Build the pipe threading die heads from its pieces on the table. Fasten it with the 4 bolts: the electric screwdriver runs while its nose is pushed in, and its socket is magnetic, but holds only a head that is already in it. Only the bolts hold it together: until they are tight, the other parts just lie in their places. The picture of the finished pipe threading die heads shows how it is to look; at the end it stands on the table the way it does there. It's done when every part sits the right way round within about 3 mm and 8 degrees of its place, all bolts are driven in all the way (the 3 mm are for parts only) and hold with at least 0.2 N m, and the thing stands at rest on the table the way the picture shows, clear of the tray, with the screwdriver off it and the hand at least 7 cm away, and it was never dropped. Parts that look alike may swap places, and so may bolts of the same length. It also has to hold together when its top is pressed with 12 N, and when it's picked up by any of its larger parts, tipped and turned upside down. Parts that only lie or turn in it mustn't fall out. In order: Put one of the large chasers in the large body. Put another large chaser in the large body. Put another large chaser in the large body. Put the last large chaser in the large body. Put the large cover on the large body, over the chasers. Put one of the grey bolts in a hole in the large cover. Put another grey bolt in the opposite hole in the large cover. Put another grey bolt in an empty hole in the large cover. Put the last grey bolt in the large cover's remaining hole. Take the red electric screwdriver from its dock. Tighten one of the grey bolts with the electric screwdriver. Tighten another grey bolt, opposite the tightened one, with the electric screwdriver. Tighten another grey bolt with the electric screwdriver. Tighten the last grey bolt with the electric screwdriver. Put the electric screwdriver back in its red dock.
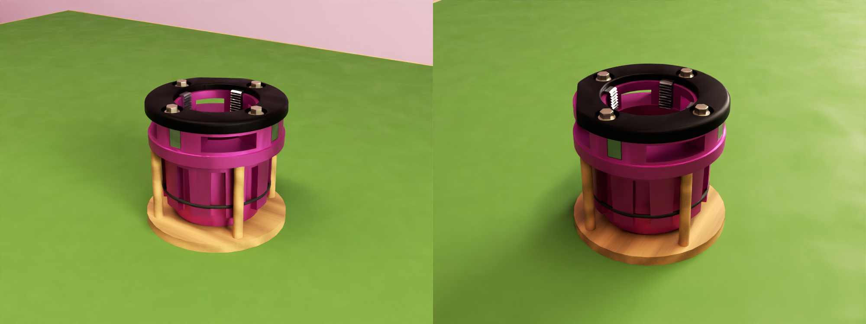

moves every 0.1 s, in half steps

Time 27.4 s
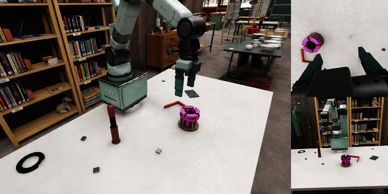C529 R540574395500600500438500422094e491482451

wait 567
R500500500500502500460
R497500499500510500460
R493500497501524502460
R488502496501544504460
R483504497500562507463
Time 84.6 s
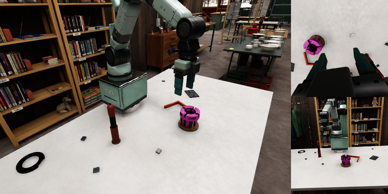C529 R539574395500600500429500430070e492482452

R478506495500578507500
R476510492499588510500
R473514492499592510500
R474518493498594511500
R474522493495594511500
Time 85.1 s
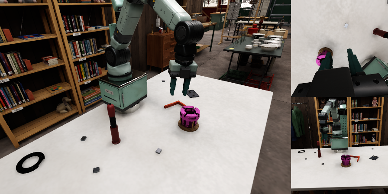C529 R532577393492600503400492503040e496484452

R474528493494594513500
R473530492494592513500
R474536493493592512500
R472542494492592513500
R472550494491592516500
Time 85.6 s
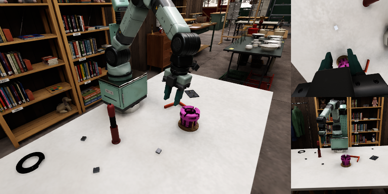C529 R526586392486599508437485576040e503488451

R471558493489592517500
R473568492487592516500
R473580492487588516500
R477590494488580515500
R479600494490572514500
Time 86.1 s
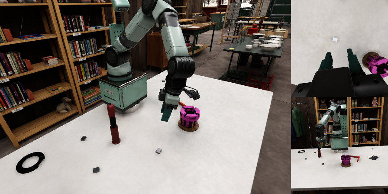C529 R519602390480597512505489599040e515500446

R483604497490562514500
R486604497492548513500
R490600499494534509500
R493592497496524505500
R496578498497516502500
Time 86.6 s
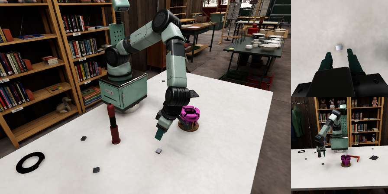C529 R515630389476596516550499587040e525518439

R497568499498510501500
R498554501498504501500
R499540498497502499500
R500532500
R499520498
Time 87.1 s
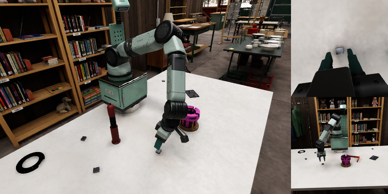C529 R515644389476596515554500584040e527528435

R500510500
hold
hold
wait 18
R500502500500500500496
R500506500
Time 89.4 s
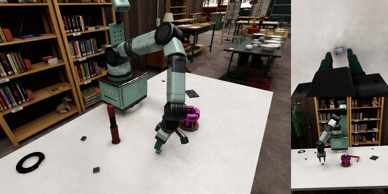C529 R515645389476596515554500584040e527528435

R502512499
R501524497
R501532497
R501534497
R502528499
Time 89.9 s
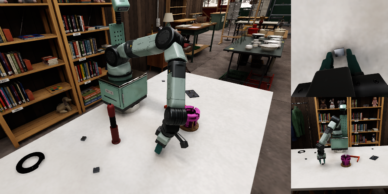C529 R515651388476596515554500584036e528533433

R500518500
R502510499
hold
R500502500
R500500500500500500464
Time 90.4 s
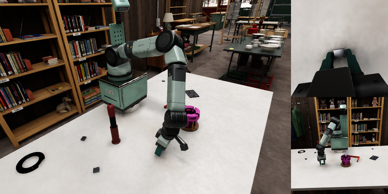C529 R515654388476596515554500584036e528535432

hold
hold
hold
hold
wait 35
R500494500
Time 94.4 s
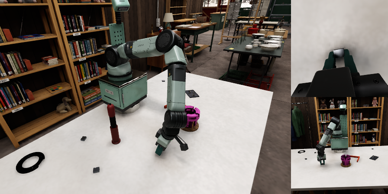C529 R515654388476596515554500584025e528535432

R498488501
R498468501502498499500
R501446502
R502422503503496493500
R501408509505492489500
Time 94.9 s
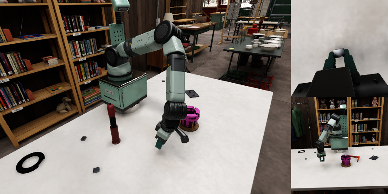C529 R515641389479596516552497585025e526527434

R502394513507488481500
R503396519508484476500
R504400524510476465500
R504406528513468455500
R507418529513462443500
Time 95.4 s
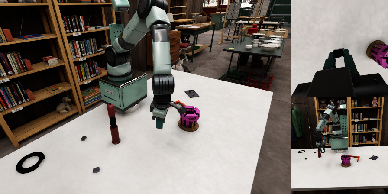C529 R516615394504598522530478593025e509501438

R512434528514456433500
R517458525511452426500
R523482521507452421500
R528512513504454418500
R532538505500458421500
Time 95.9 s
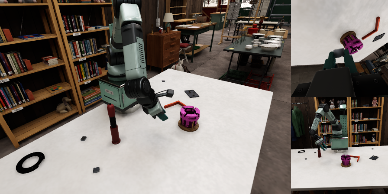C529 R522610400550577539471473592025e484496426

R533564500499464426500
R532582493498472432500
R526594492499480443500
R522598493500486457500
R518594495500492471500
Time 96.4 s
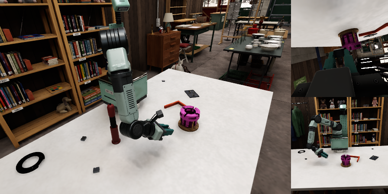C529 R528631398572547551444495583025e473527403

R512586497500496481500
R508574497498498489500
R503562498
R502546499499500498500
R501536502
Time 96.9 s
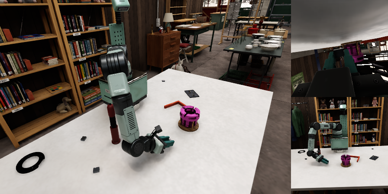C529 R530647398574542552443500582025e472547397

R500522500
R500512500
hold
hold
hold
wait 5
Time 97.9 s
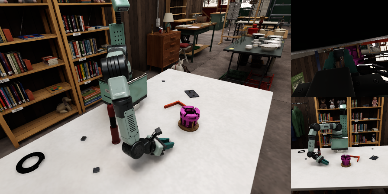C529 R530650398574542552443500582025e472550397

R500504500
R500508500
R500510500
R500508500
R500508500
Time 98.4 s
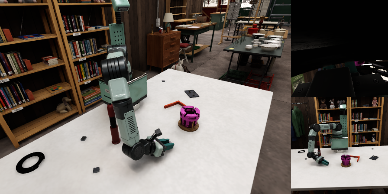C529 R530651398574542552443500582025e472552397

R500500500
hold
hold
hold
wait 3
R500500500500500500514
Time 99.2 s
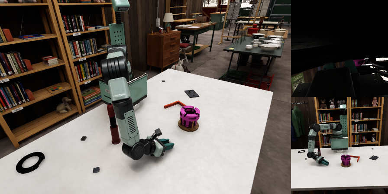C529 R530651398574542552443500582025e472551397

R500500500500500500510
hold
hold
hold
R500500500496500505500
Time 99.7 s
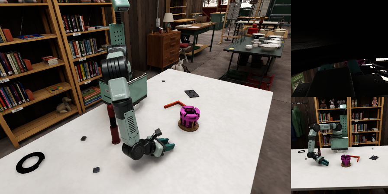C529 R530651398574542552443500582035e472552397

R501500502492500513500
R504500502482498524500
R506500506474496537500
R506500506468496545500
R505500504468498545500
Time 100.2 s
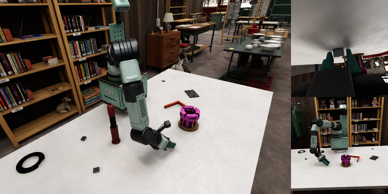C529 R531651399557571542441500581035e482537402

R503500501472498538500
R503500501480498528500
R501500502487498516500
R500500500494500506500
hold
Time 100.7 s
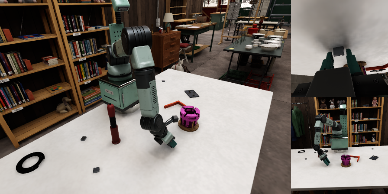C529 R531651399544584532441501580035e493526409

R500500500
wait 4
R500500500500500500465
hold
hold
hold
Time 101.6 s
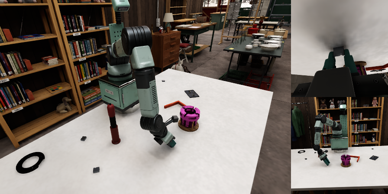C529 R531651399544584532440500580026e493526409

hold
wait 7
R500494500
R500484500
R505464504
R511446509500498500500
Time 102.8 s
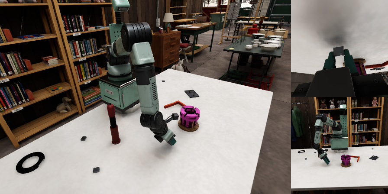C529 R532646399544584532440501580026e493524410

R521426517500496500500
R532416527501496502500
R544418538501494502500
R554428546501492502500
R565440555500492500500
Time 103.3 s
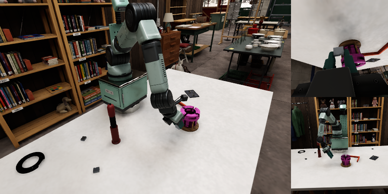C529 R543627408541584534436500577026e497508422

R573450560500492500500
R576464565500490500500
R580472567502490499500
R576482565502490499500
R569490557500492500500
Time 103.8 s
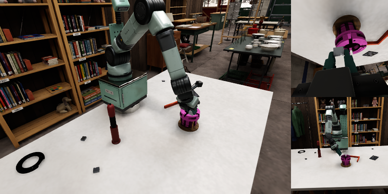C529 R562619424538584538430500572026e506502434

R562500550499492498500
R547510538
R529516526502496499500
R516516513
R509514506
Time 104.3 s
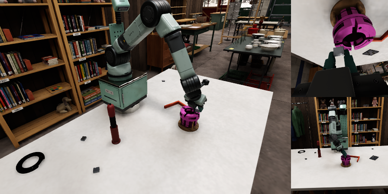C529 R571622432537584540428500569026e512505437

R504510502
hold
hold
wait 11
R500502500
R499506503
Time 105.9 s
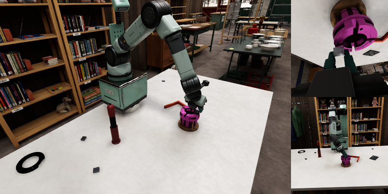C529 R571623432537584539428500569026e513506436

R499508503
R499508503
R500506500
R500504500
R500506500
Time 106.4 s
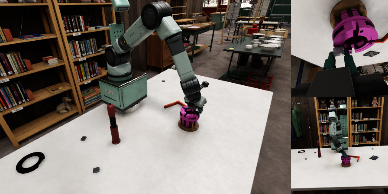C529 R571625432537584539428500569026e513507436

R501508502
R501510502
R500510500
R500512500
R500512500
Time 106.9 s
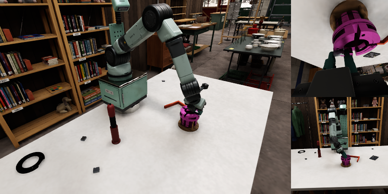C529 R571628433537584540428500569026e514509435

R500512500
R500510500
R498510501
R498510501
R498508501
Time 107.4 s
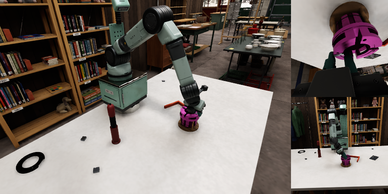C529 R571630433538584540428500569026e515511433

R498508501
R498510501
R500500500500500500500
R498500501498500501500
hold
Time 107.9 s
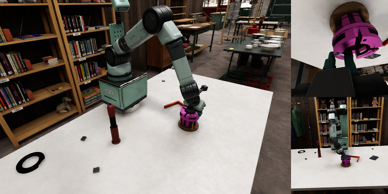C529 R571630433538584539428500569026e514511433

hold
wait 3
R498500501500500500515
R500500500500500500508
hold
hold
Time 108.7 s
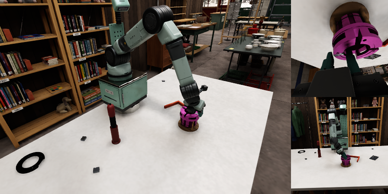C529 R571630433538584539428501569034e514511433

hold
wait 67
R500494500
R500486500500500500507
R500474500
R502464506497496499500
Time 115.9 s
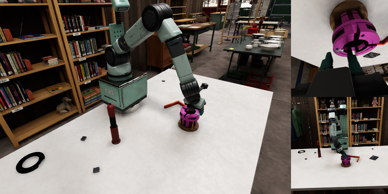C529 R571626433538584539427501569041e514509435

R510458541491474494500
R520458581482450488500
R526464608477434484500
R526472615476428482500
R522480620477426479500
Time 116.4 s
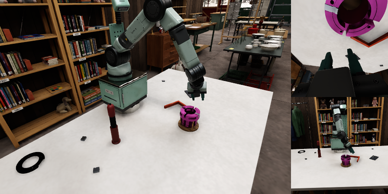C529 R577617456528587541405520524041e515500446

R517486616478428478500
R513490614481430479500
R509492619484428479500
R504494615485430481500
R500496613484430479500
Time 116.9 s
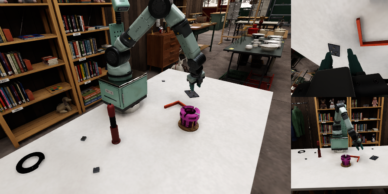C529 R579615485518589541415536460041e519497458

R497498615486430478500
R492500611488432479500
R488500616490430481500
R486502610490432481500
R483504612488432479500
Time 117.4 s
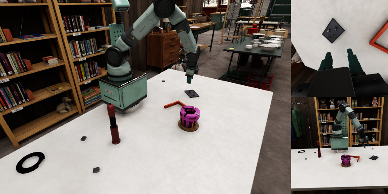C529 R577615514510591540462540417041e524497471

R479506610491432479500
R475508610491432479500
R471508608491432479500
R466510609494432480500
R464510605494432480500
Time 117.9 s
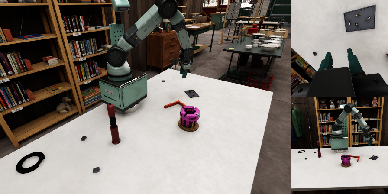C529 R570618543503593537525535410041e528499487

R460512606494430480500
R457514605496432479500
R452520606496432479500
R451522600496432479500
R450524595497432481500
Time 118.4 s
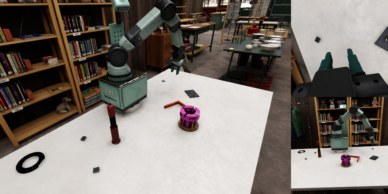C529 R558622569499595533578521441041e529503505

R448528595498432479500
R446534589500434481500
R446538586500436481500
R446546579498440482500
R450550566499448484500
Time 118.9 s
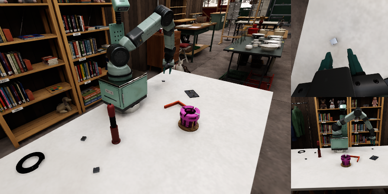C529 R546631590497595530599507489041e528512524

R461554550499460488500
R471554536502470492500
R484546520501482494500
R491538511501490497500
R499524506
